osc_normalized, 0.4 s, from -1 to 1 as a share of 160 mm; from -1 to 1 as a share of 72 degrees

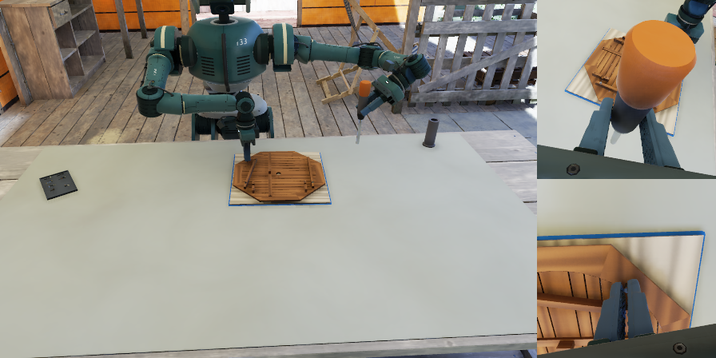R 324 66 38, 0 0 -100, -99 -16 0, 5. L 406 442 247, 13 -79 -60, -99 -17 1, 29. Base. Camera 1610 95 793, -83 3 -55, 5 100 -1

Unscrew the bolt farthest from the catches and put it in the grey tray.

[0.006, 0.003, 0.000, -0.002, 0.001, 0.668, 1.00, 0.000, 0.000, 0.000, 0.000, 0.000, 0.000, 1.00, 0.000, 0.000, 0.000]
